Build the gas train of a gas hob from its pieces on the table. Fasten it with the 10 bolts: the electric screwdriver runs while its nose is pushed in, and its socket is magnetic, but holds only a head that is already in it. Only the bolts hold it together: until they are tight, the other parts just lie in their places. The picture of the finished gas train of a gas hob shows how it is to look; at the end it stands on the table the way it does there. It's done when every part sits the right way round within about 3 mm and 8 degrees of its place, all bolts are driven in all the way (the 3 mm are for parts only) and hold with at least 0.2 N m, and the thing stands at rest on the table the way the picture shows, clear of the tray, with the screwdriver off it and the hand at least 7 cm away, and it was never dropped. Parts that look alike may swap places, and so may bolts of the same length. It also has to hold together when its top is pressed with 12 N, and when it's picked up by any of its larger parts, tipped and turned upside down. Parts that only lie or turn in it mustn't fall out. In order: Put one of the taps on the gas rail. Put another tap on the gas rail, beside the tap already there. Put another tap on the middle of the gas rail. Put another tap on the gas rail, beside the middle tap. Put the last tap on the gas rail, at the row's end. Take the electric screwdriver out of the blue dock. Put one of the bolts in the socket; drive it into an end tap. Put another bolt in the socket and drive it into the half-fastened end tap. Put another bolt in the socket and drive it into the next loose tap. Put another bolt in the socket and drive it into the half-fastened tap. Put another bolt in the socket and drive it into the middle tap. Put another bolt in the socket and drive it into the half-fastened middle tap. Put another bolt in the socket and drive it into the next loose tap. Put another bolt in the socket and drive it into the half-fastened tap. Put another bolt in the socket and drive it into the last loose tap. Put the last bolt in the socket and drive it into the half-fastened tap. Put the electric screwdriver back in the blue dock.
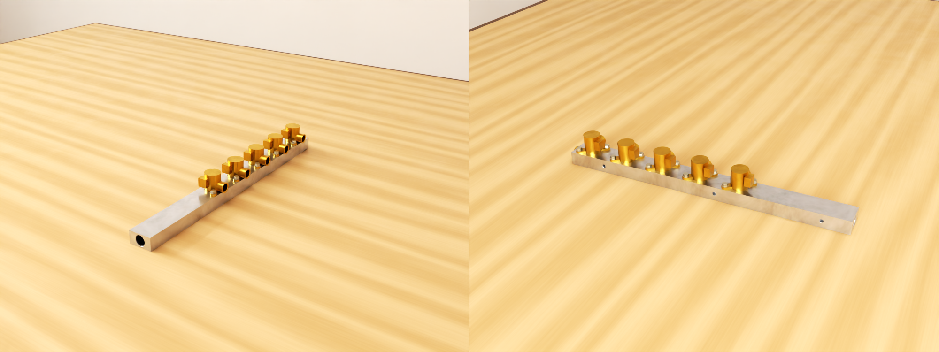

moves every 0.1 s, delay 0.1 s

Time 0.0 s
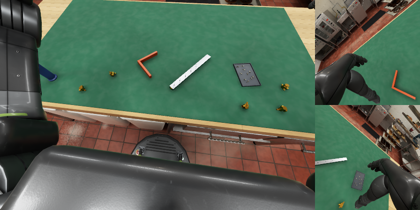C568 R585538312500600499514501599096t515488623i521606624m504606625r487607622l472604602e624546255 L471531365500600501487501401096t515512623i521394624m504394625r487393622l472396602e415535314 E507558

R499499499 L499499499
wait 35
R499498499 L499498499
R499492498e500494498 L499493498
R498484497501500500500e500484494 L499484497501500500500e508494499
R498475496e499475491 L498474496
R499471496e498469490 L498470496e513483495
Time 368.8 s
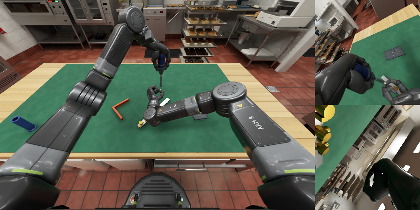C550 R504601368565502576424499565000t518541606i519553608m506545566r490542558l478541553e560561307 L502565367504600500411504454026t514473624i523433625m506432625r490457556l479458551e439561307 E500546

R500488499
R500492499
R500494499
R500494499
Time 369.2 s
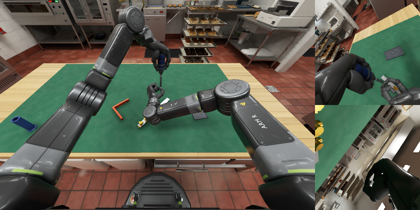C550 R504598368565502576424499565000t518541606i519553608m506545566r490542558l478541553e560559308 L502565367504600500411504454026t514473624i523433625m506432625r490457556l479458551e439561307 E500546

R500495499 Lt504469488
hold
R501497499i501497499
R501498500
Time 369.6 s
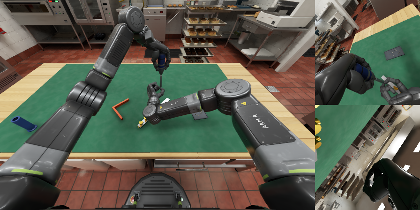C550 R504597368565502576424499565000t518541606i519553608m506545566r490542558l478541553e561559308 L502565367504600500411504454026t514473624i523433625m506432625r490457556l479458551e439561307 E500546

R501498501
Li498516494
R500498499
R500497499
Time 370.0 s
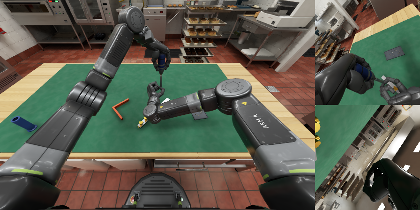C550 R504597369565502576424499565000t518540606i520553608m506545566r490542558l478541553e561558308 L502565367504600501411504454026t514473624i523433625m506432625r490457556l479458551e439561307 E500546

hold
hold
R501499499
R501501499
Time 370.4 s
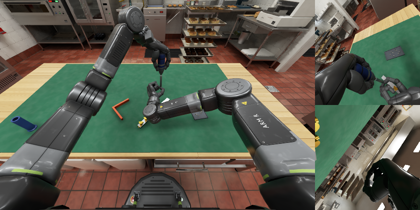C550 R504597369565502576424499565000t518540606i520553608m506545566r490542558l478541553e561558308 L502565367504600501411504454026t514473624i523433625m506432625r490457556l479458551e439561307 E500546

R501503499
R500505499
R500507499 Lt503469488
R500509499
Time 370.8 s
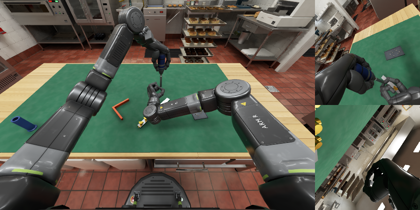C550 R504599369565502576424499565000t518541606i520552608m506545566r490542558l478541553e561560307 L502565367504600501411504454026t514473624i523433625m506432625r490457556l479458551e439561307 E500546

R500510499t500503499m500499501
R500511498
R500498499
hold
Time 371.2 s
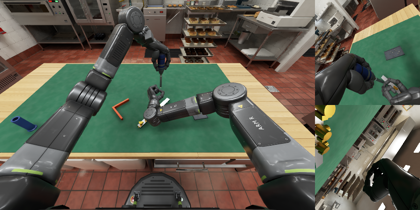C550 R504603368565502576424500565000t518542606i520553608m506544566r490542558l478541553e560562307 L502565367504600500411504454026t514473624i523433625m506432625r490457556l479458551e439561307 E500546

hold
hold
hold
hold
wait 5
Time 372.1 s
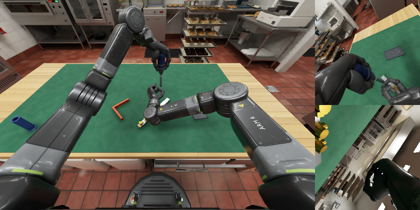C550 R504601369565502576424499565000t518542606i520553608m506544566r490542558l478541553e560562307 L502565367504600500411504454026t514473624i523433625m506432625r490457556l479458551e439561307 E500546

hold
hold
hold
hold
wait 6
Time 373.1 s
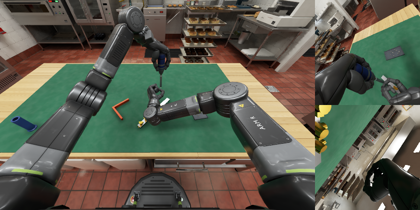C550 R504601369565502576424499565000t518542606i520553608m506544566r490542558l478541553e560562307 L502565367504600500411504454026t514473624i523433625m506432625r490457556l479458551e439561307 E500546

hold
hold
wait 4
Lt502469488
hold
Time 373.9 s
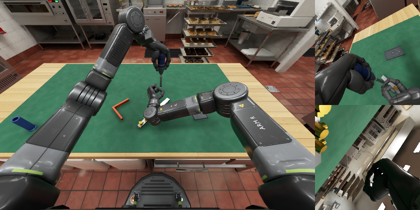C550 R504601369565502576424499565000t518542606i520553608m506544566r490542558l478541553e560562307 L502565367504600500411504454026t514473624i523433625m506432625r490457556l479458551e439561307 E500546

hold
hold
Lt503469488
hold
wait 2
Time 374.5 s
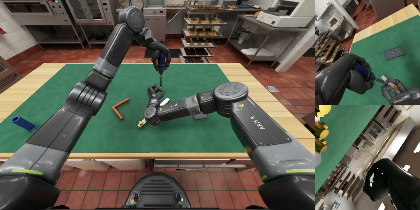C550 R504601369565502576424499565000t518542606i520553608m506544566r490542558l478541553e560562307 L502565367504600500411504454026t514473624i523433625m506432625r490457556l479458551e439561307 E500546

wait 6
Li498515495
hold
hold
R498498496t501507496i501493496r500500501l500500501
R495499492t502513492i502488492
R493500487499500502500t502517488i503484488m500501498r500501499l500500499
R494501483496500505500t502518488l500501498
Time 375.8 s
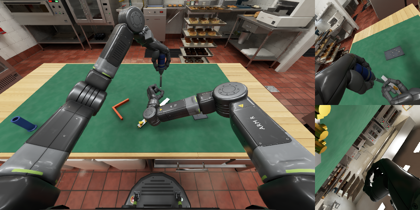C550 R504601367565502576424499565000t518542606i520552608m506544567r490542559l478541554e560562307 L502565367504600500411504454026t514473624i523433625m506432625r490457556l479458551e439561307 E500546

R500500479493501511500i503485489m500501498r500501498 L500501498500498500500
R509500477489501516500m500500498r499501498e521500498 L500506498500496500500
R520500479486501521500t503517488 L499514498500492500500
R529499482483502524500i504484488l500500499 L499521499500488500500
